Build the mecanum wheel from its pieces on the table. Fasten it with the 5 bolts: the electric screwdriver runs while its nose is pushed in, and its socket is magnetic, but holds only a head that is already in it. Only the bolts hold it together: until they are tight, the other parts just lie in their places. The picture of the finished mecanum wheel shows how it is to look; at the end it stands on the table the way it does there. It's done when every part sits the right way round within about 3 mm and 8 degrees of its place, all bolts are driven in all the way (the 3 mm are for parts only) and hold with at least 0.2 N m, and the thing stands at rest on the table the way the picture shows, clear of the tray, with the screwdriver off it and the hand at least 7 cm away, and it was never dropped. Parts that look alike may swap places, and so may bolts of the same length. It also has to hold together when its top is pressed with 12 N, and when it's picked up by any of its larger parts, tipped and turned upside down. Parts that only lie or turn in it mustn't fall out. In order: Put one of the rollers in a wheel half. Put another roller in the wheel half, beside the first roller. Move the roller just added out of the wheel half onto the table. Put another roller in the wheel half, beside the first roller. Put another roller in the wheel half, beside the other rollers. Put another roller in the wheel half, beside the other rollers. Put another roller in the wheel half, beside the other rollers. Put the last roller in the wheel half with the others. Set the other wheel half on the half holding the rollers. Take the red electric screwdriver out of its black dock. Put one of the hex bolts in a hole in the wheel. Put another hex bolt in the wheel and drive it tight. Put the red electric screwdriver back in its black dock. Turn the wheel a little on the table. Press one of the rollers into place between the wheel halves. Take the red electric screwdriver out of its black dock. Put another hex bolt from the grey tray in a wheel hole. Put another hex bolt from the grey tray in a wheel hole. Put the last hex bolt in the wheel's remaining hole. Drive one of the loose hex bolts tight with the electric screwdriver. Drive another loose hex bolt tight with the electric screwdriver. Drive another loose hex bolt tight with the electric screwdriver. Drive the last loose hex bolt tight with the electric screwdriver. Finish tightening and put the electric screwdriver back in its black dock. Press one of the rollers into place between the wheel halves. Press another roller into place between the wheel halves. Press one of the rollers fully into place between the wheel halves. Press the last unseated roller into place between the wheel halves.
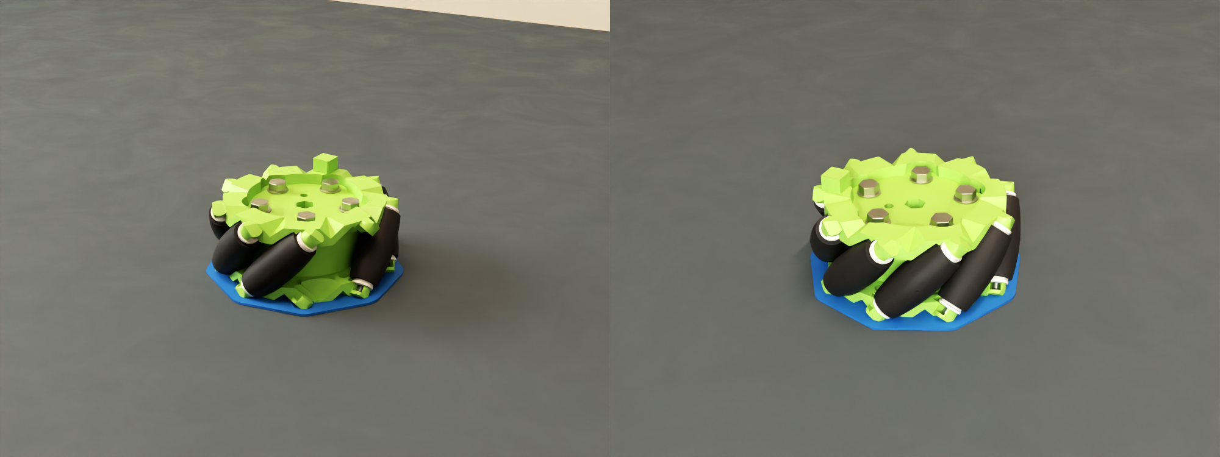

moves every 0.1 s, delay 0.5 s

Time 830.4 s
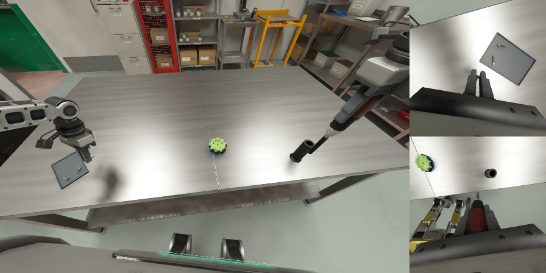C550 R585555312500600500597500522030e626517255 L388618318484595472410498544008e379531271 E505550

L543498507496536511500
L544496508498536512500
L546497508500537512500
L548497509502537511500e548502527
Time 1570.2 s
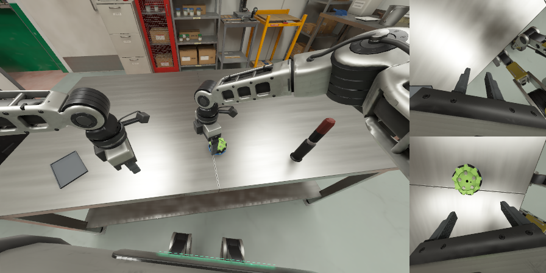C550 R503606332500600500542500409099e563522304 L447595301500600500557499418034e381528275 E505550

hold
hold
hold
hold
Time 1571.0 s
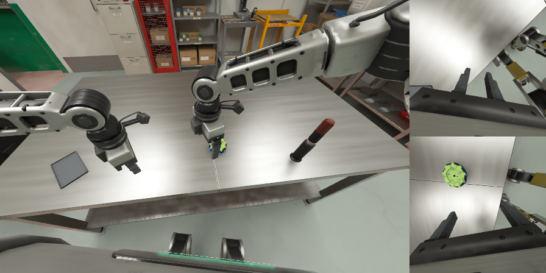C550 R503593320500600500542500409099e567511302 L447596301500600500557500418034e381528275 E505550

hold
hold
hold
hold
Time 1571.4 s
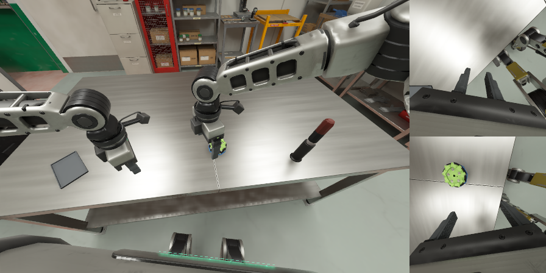C550 R503593320500600500542500409099e567511302 L447596301500600500557500418034e381528275 E505550

hold
hold
hold
hold
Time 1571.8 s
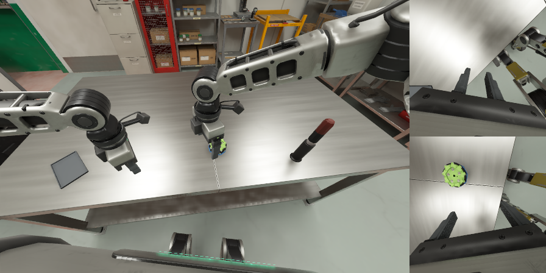C550 R503593320500600500542500409099e567511302 L447596301500600500557500418034e381528275 E505550

done
